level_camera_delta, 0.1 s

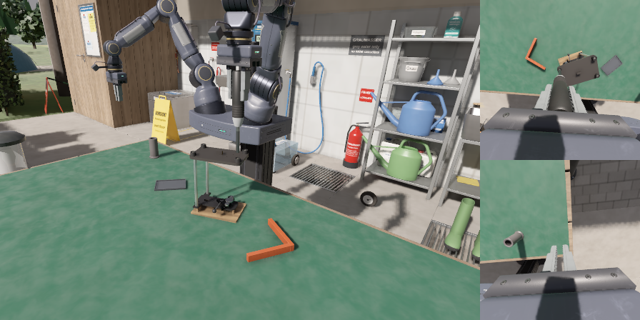R -573 249 1374, 1 100 1, -75 0 66, 11. L -2 119 748, 1 100 1, -75 0 66, 32. Base. Camera 501, 1 37 93, 100 -3 0

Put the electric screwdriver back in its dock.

R500500500 L495495508500500500468 B500500500
